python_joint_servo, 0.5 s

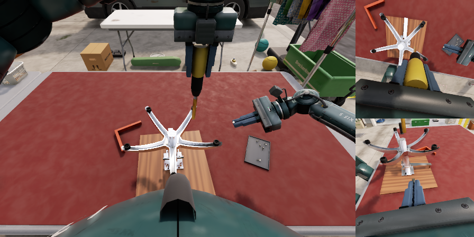R joints 47 58 -58 85 -48 68 -97, 468 -208 189, -1 88 -47, 98 9 15, 2. L joints 109 3 -84 74 -73 102 73, 440 -49 409, -1 0 -100, -1 -100 0, 34. Torso joints 432. Base. Head 0 47. Camera 109 0 599, 68 0 -73, 0 -100 0
right.servo_j([0.822, 1.015, -1.008, 1.477, -0.836, 1.184, -1.694])
right.gripper.move(0.002)
left.servo_j([1.904, 0.056, -1.464, 1.292, -1.267, 1.776, 1.281])
left.gripper.move(0.034)
torso.move(0.432)
base.move(0.000, 0.000, 0.000)
head.move(0.001, 0.822)

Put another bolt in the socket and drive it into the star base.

right.servo_j([0.734, 0.859, -0.978, 1.485, -0.622, 1.054, -1.640])
right.gripper.move(0.000)
left.servo_j([1.908, -0.088, -1.480, 1.094, -1.290, 1.775, 1.228])
left.gripper.move(0.000)
head.move(0.002, 0.821)
